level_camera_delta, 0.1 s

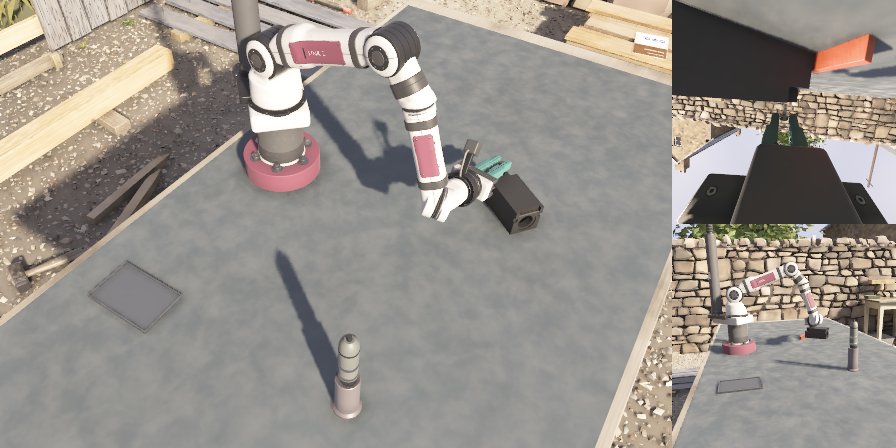R 339 789 908, 65 25 72, -74 1 67, 13. Camera 880, 0 73 68, 100 0 0

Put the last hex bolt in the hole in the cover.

R501503500501500500487
